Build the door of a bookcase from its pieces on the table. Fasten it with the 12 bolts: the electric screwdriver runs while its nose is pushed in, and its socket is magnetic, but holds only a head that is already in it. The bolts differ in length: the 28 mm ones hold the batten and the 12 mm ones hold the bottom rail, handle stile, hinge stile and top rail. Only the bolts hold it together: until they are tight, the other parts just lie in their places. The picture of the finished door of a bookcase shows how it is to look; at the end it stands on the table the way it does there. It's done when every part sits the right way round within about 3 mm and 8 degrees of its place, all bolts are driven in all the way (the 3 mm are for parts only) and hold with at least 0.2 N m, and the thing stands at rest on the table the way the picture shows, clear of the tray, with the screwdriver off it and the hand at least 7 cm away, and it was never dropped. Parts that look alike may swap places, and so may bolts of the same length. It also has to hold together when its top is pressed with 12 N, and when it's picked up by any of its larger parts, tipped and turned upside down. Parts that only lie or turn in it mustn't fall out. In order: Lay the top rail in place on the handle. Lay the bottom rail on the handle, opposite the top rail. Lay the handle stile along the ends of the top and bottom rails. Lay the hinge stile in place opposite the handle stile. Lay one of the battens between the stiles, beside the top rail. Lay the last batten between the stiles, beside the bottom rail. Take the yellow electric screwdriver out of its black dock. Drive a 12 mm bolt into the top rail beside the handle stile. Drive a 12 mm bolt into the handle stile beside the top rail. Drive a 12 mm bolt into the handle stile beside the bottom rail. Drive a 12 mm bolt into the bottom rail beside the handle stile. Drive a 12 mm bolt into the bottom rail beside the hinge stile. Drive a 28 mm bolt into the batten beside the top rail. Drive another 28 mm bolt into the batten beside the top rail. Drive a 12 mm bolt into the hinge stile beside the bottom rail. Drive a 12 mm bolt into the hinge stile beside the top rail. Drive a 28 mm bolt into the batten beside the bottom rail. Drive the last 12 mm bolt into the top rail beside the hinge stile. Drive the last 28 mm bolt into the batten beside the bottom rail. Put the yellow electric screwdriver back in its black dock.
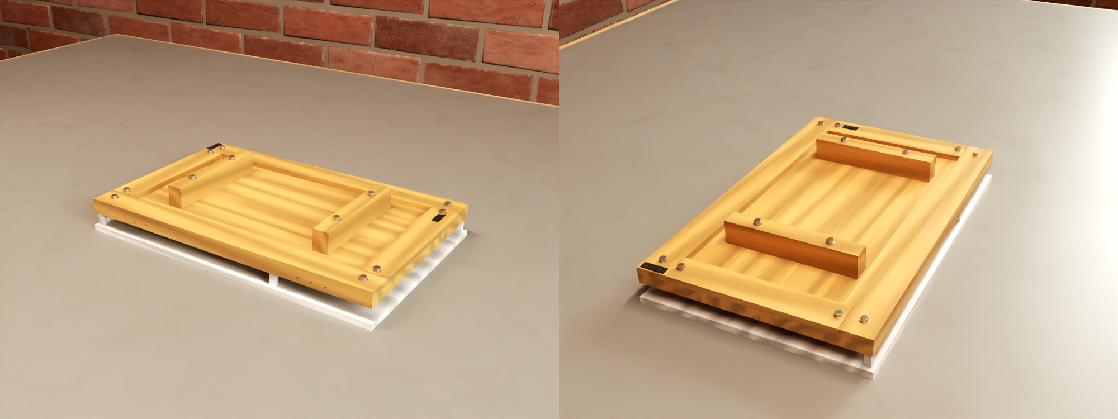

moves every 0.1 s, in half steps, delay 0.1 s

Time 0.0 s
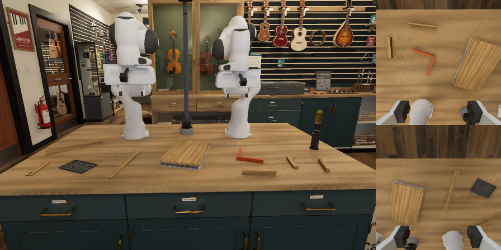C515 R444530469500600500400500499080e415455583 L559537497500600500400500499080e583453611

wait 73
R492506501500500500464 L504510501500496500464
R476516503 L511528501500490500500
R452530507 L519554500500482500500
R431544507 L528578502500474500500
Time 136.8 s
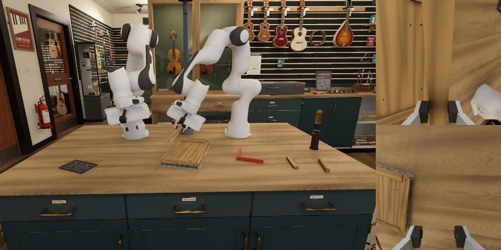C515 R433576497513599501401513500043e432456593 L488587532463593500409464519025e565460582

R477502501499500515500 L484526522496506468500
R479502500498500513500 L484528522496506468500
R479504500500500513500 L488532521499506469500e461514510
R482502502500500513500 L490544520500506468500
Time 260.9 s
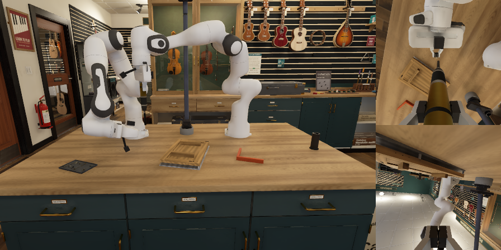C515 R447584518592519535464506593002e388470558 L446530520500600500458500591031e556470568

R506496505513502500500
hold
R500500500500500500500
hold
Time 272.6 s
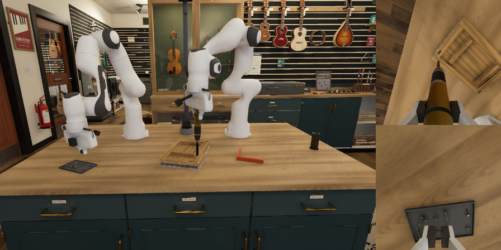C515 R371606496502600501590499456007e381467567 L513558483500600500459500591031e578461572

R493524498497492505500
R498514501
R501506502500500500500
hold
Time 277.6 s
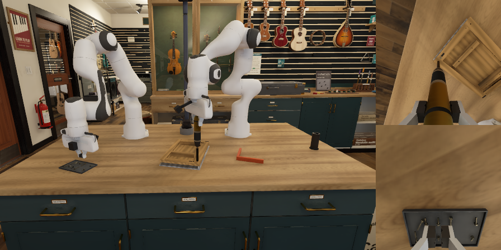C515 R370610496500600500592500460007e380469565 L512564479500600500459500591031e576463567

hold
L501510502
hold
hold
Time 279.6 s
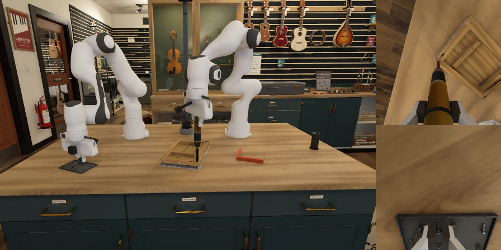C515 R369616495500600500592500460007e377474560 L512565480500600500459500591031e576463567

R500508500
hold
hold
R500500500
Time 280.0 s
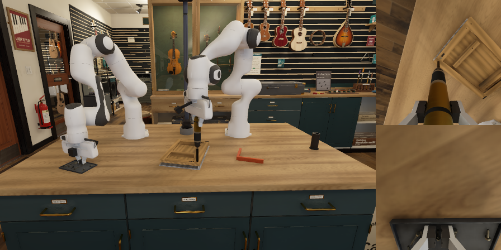C515 R369617495500600500592500460007e377474559 L512565480500600500458500591031e576463567

hold
hold
Re491502505
hold
hold
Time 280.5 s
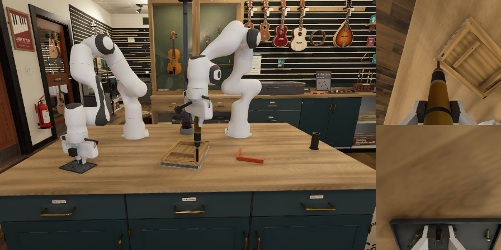C515 R369617495500600500592500460007e376474560 L512565480500600500459500591031e576463567

hold
R498500501500500500493 L501512502500496500500
L501512502500488500500
L501492502500488500500
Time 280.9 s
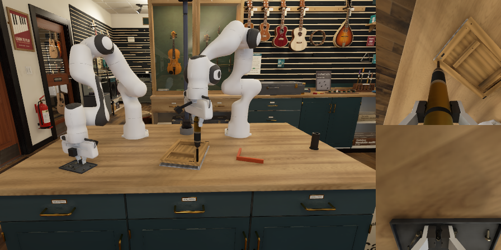C515 R369617495500600500592500460002e375474560 L512565480500600500456500590031e576463567

L502460499
L500446500500498500500
L500456500
L501480502
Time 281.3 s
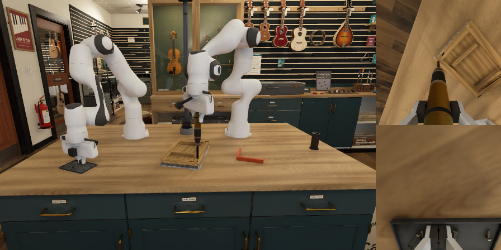C515 R369617495500600500592500460002e375474560 L512557480500600500452500588031e577461571

hold
hold
hold
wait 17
R504490501501504497500 L493494504
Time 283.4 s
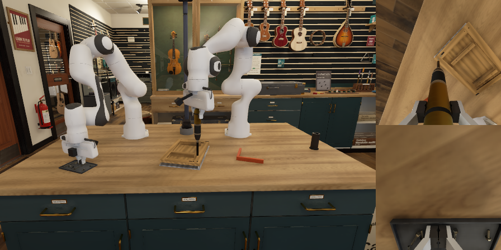C515 R369617495500600500592500460002e375474560 L512556480500600500452500588031e577461571

R509472501501512496500 L480488515500502500500
R520460504505532490500 L457480528
R539458511511558482500 L435472541
R555460516518576478500 L423466549500502500500
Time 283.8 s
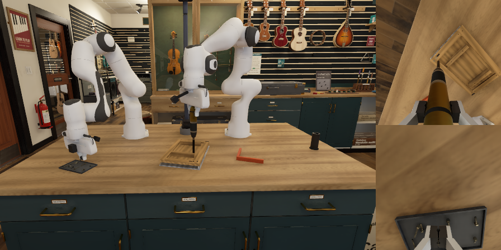C515 R375609496510599504574495433002e378470565 L502552487500600500453500588031e575461573

R558464517524584476500 L420462551500504500500
R560470519530588476500 L415464550
R561470521535588476500 L415464550500502500500
R563470520540584479500 L417466549500504500500
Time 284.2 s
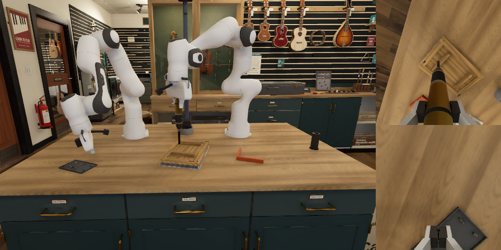C515 R388602500532594512517506402002e383465569 L484544498500600500455500589031e571461575

R560472519545582482500 L418462547
R560476519549580482500 L421462548501502502500
R562478518553578483500 L420460551501502502500
R563480520558574486500 L420462551500504500500
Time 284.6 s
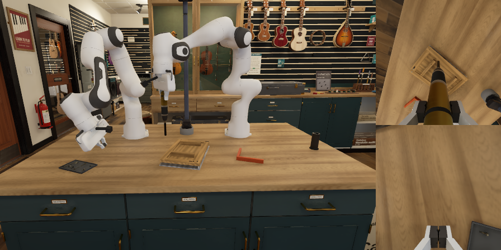C515 R400598504550585519468538413002e387463570 L469537507500600500456500590031e566463574

R563480520563572486500 L419462549
R563480520566568490500 L423464548501502502500
R565482521568566491500 L432470543501502502500
R567484521573562492500e493508490 L442478537
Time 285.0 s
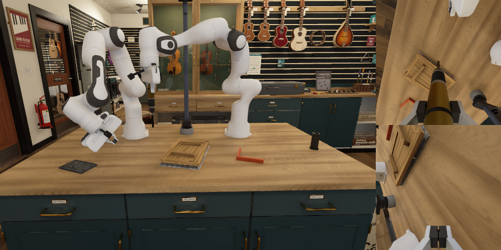C515 R414593508567570525438572467002e388463569 L453530517500600500458500591031e559466572

R565484519577556492500 L452488528500502500500
R565482519580552494500 L467498515
R564482517583548497500 L485506500
R564484517585544498500 L498508494
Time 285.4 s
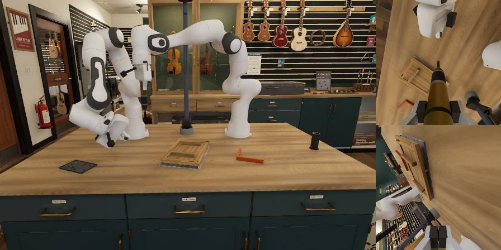C515 R428589512581550530441572538002e387465566 L446529520500600500458500591031e555469571

R562484518587538498500
R559484519585532498500
R554484517579526498500
R547486515569520499500e488518481
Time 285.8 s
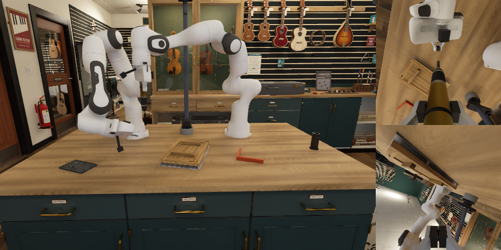C515 R442586516590527534459525588002e386468561 L446530520500600500458500591031e555469570

R537490511556514499500
R528492508540508500500
R518494505525504498500
R509496503512502498500
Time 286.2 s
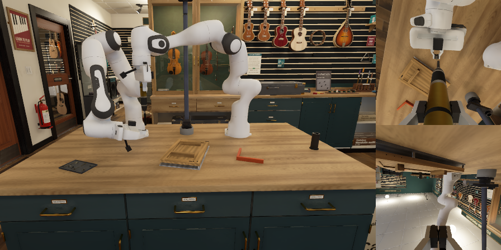C515 R447584518592518535464502593002e385471558 L446530520500600500458500591031e555469570

R503498501
hold
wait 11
L500500500
L504508492
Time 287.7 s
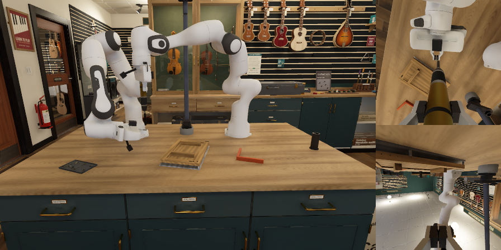C515 R447584518592516535465500594002e385471558 L446530520500600500458500591031e555469570

L507516487
L507518487
L503512495
L500508500
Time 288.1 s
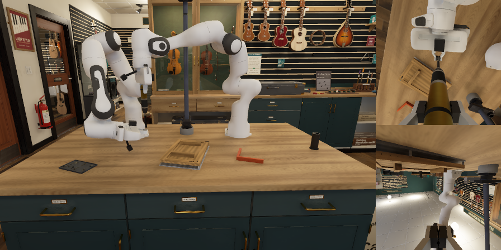C515 R447584518592516535465500594002e385471558 L447533518500600500459499591031e555470569

L500506500
hold
hold
hold
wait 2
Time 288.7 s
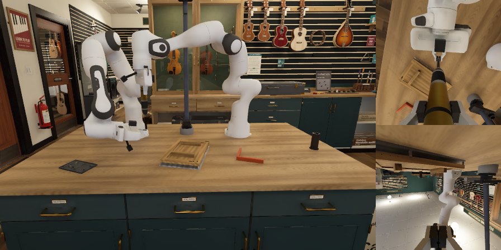C515 R447584518592517535465500594002e385471558 L447534518500600500458500591031e555470569

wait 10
L500504500
L500508500
R500498500 L500512500
L500512500
L500510500
hold
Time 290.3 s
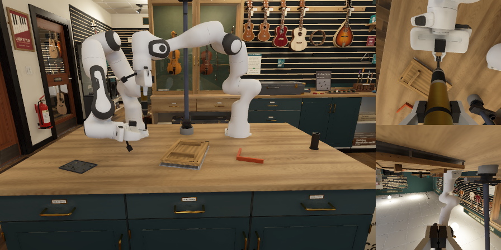C515 R447584518592517535465500594001e385471558 L447535518500600500458500591031e555470569

hold
L500500500
L500498500
hold
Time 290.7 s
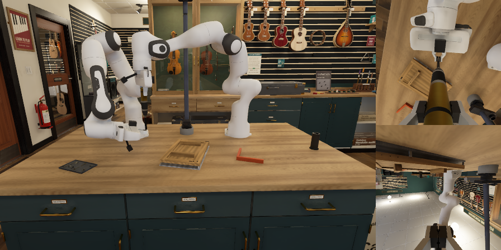C515 R447584518592517535465500594002e385471558 L447535518500600500458500591031e555470569

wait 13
L500504500
L500508500
L500510500
L500510500
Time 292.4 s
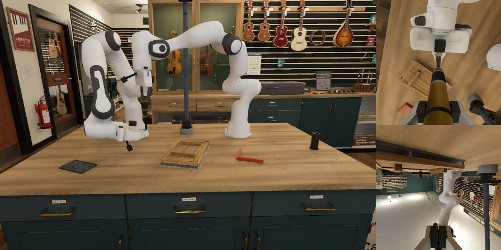C515 R447584518592517535465500594002e385471558 L447536518500600500458500591031e555470569

hold
hold
L500502500
L500496500
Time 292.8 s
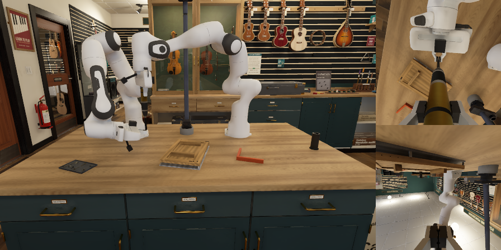C515 R447584518592517535465500594002e385471558 L447536518500600500458500591031e555470569

L500496500
hold
L500500500
hold
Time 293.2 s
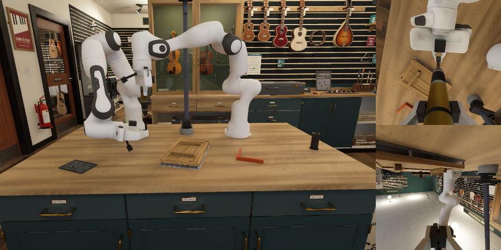C515 R447584518592517535465500594002e385471558 L447535518500600500459500591031e555470569

hold
Le497496509
hold
hold
hold
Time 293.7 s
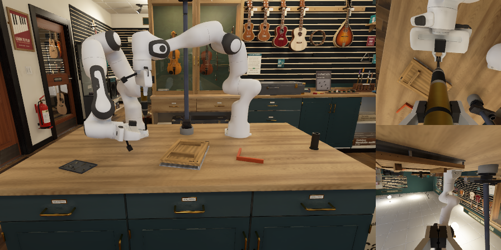C515 R447584518592516535465500594002e385471558 L447535518500600500458500591031e554470570

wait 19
L500498500
R500500500500500500515 L500496500
hold
hold
hold
R497500499 L503496501
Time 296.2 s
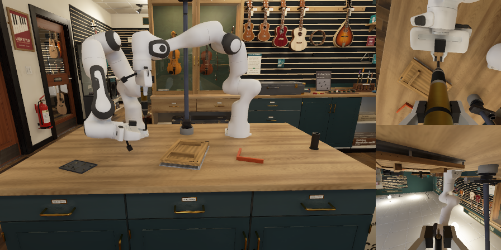C515 R447584518592517535465500594017e385471558 L447535518500600500458500591031e554470570

R483500493 L516496505
R464502486497500503500 L533494513
R445506478490498509500 L554498519
R432512471482496516500 L570506524
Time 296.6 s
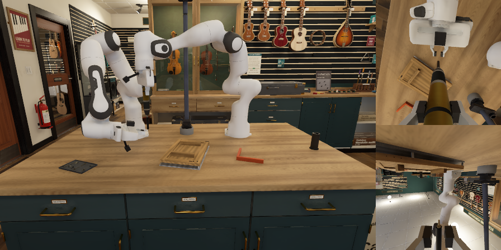C515 R442584516592519534465501594017e384471559 L452535520499600500459500591031e560465575

R419518463470494524500 L586514527
R411522459460492532492 L596516531
R406524456457488537500 L601520533
R406528454458484540500 L601522535499500498500
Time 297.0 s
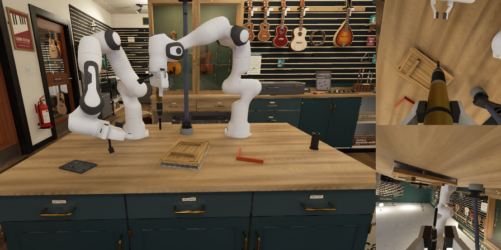C515 R424588508584543531458516589017e385468562 L471538526499600500459499591031e571456590

R405528452458482540500 L603522534
R405524450458480540500 L605520534
R405526450461478542500 L606520536
R407526450463476543500 L606520536
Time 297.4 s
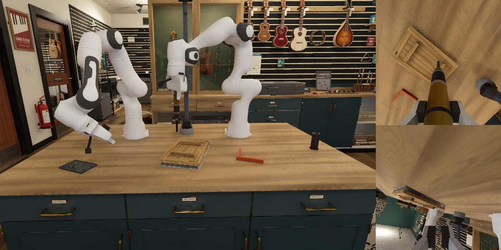C515 R404594498564573524441527576007e387467564 L493544533499600500459500591031e582453608

R406526454466476544500 L603520539
R406526454468474544500 L603522539
R403522453470472545500e493508490 L595524535
R408520454472472544500 L586526532
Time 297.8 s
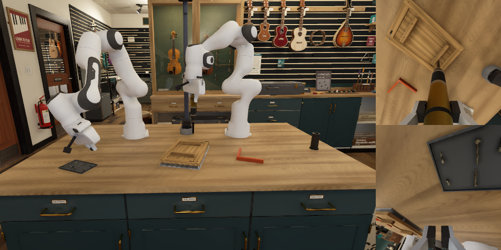C515 R380600487530594512418520553007e386468562 L518550542499600499459500591031e593456626

R415520458477474541500 L567530525
R430524463482478537500 L545532517
R447530473486484528500 L524526509
R467534483491490518500 L510516505
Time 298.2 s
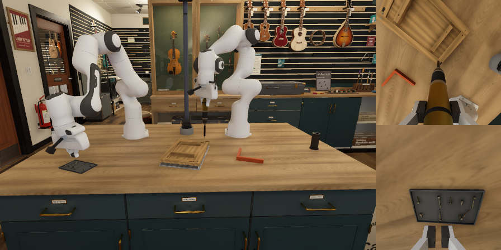C515 R366604480506600503408505538007e385472557 L528556546500600500459500591031e597458632

R483532493495496510500 L503508503
R495522497497498505500
R499510498 L500498500
R500504500
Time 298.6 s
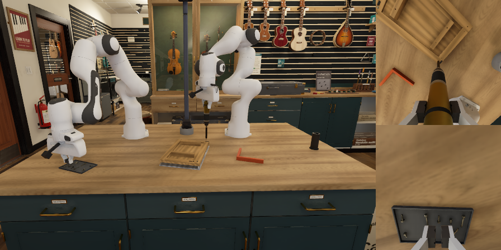C515 R362609478500600500406500535007e384474554 L529558546500600500459500591031e597458632

hold
hold
hold
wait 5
L503502501
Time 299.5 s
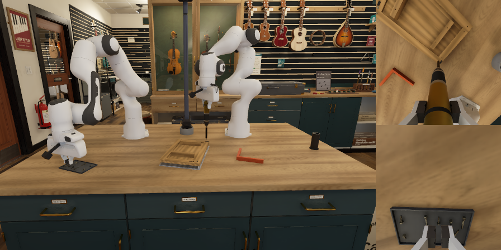C515 R362609478500600500406500535007e384474554 L529558546500600500459500591031e597458632

L504510505
L504512505
L503510501
L502506499
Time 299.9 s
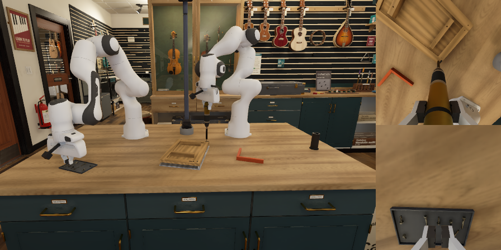C515 R362609478500600500406500535007e384474554 L530560547500600500459500591031e597458631

L500504500
L500504500
L500504500
hold
